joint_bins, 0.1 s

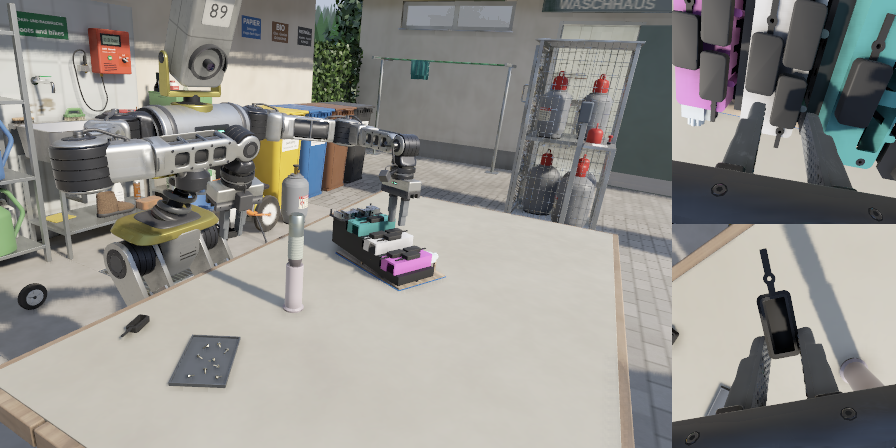R joints 90 48 -86 126 -74 90 -84, 296 -134 170, -22 10 -97, 30 95 3, 25. L joints 84 53 -83 83 -92 90 -84, 505 312 133, 1 -4 -100, -91 42 -3, 32. Torso joints 362. Base. Camera 963 -850 526, -46 83 -32, 86 51 7

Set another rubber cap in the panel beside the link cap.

135 128 135 125 138 129 149 0 127 132 135 133 141 126 128 85 128 128 128 128
